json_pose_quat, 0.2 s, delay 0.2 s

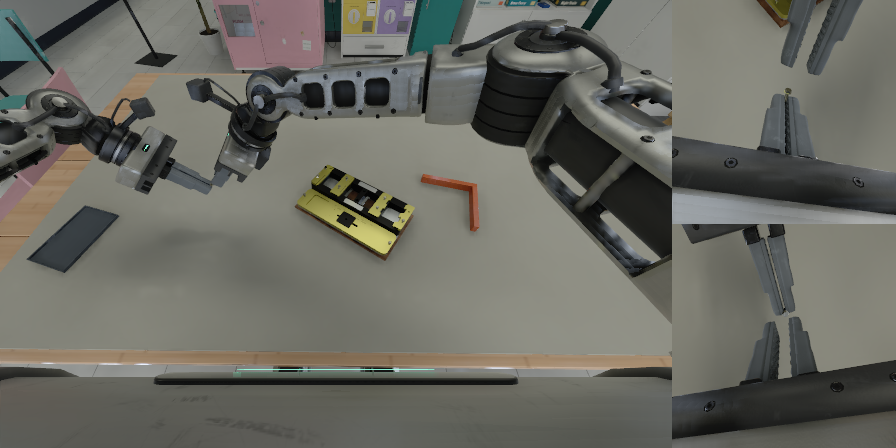R 438 221 130, -1 66 -75, 100 0 -1, 12. L 439 264 102, 0 -69 -72, -100 -6 6, 2. Base. Head 0 57. Camera 110 0 468, 55 0 -84, 0 -100 0
{"right": {"position": [0.438, 0.221, 0.130], "rotation": [0.254, -0.661, -0.661, -0.247], "gripper": 0.012}, "left": {"position": [0.439, 0.264, 0.102], "rotation": [0.274, 0.683, -0.627, 0.254], "gripper": 0.002}, "base": [0.000, 0.000, 0.000], "head": [0.000, 0.994]}

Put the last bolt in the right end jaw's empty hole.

{"right": {"position": [0.440, 0.228, 0.131], "rotation": [0.256, -0.660, -0.660, -0.252]}, "left": {"position": [0.440, 0.257, 0.104], "rotation": [0.271, 0.655, -0.650, 0.273], "gripper": 0.003}}
